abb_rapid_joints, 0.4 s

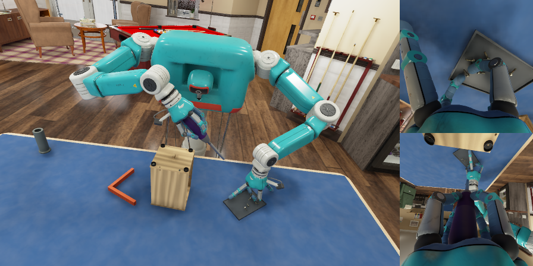R joints 69 35 -51 104 87 -65 -64, 436 28 301, 4 69 -72, -76 49 43, 25, tips 0 -19 123, 19 0 123, 0 19 122, -19 0 123. L joints 50 55 -76 102 -115 69 82, 401 273 2, 0 0 -100, 93 37 0, 12, tips 0 13 111, 96 0 109, 0 -12 111, -97 0 108. Torso joints 475. Base. Camera 1038 39 695, -83 -1 -55, -9 99 11
T_ROB_R: MoveAbsJ [68.6,35.4,-50.8,103.8,87.3,-64.9,-63.7], vmax, fine, tool0;
T_ROB_R: g_MoveTo 25.0;
T_ROB_R: Set_thumb [0.0,-19.4,122.7];
T_ROB_R: Set_index [18.6,0.0,123.0];
T_ROB_R: Set_middle [0.0,19.0,122.1];
T_ROB_R: Set_ring [-19.1,0.0,123.3];
T_ROB_L: MoveAbsJ [50.2,54.8,-76.3,101.5,-114.9,69.1,81.9], vmax, fine, tool0;
T_ROB_L: g_MoveTo 11.5;
T_ROB_L: Set_thumb [0.0,12.6,110.9];
T_ROB_L: Set_index [96.0,0.0,108.8];
T_ROB_L: Set_middle [0.0,-12.4,110.5];
T_ROB_L: Set_ring [-97.1,0.0,107.8];
Set_torso [475.2];
Set_base [0.0,0.0,0.0];

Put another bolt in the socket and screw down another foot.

T_ROB_R: MoveAbsJ [68.7,35.4,-50.8,103.8,87.4,-65.0,-63.7], vmax, fine, tool0;
T_ROB_R: g_MoveTo 10.1;
T_ROB_R: Set_thumb [0.0,-0.3,112.5];
T_ROB_R: Set_index [-10.4,0.0,105.0];
T_ROB_R: Set_middle [-1.0,-8.0,106.1];
T_ROB_R: Set_ring [11.9,0.0,103.3];
T_ROB_L: MoveAbsJ [50.1,54.7,-76.3,101.5,-115.0,69.2,82.1], vmax, fine, tool0;
T_ROB_L: g_MoveTo 0.0;
T_ROB_L: Set_thumb [0.0,5.1,111.2];
T_ROB_L: Set_index [96.2,0.0,108.6];
T_ROB_L: Set_middle [0.0,-6.3,111.1];
T_ROB_L: Set_ring [-96.3,0.0,108.6];
